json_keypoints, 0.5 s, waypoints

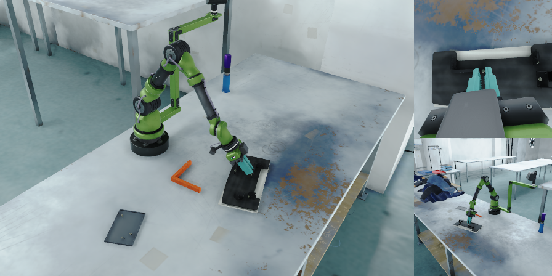R 466 62 54, 50 28 -82, 44 -90 -4, 12. Camera 996 -1009 1005, -47 68 -56, 81 58 3
{"arm": {"points": [405.7, 27.7, 152.3, 459.1, 75.9, 54.9, 473.3, 47.2, 53.8]}}

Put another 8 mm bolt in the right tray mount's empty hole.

{"arm": {"points": [406.0, 27.4, 160.5, 455.0, 84.6, 63.4, 478.0, 37.9, 61.6]}}
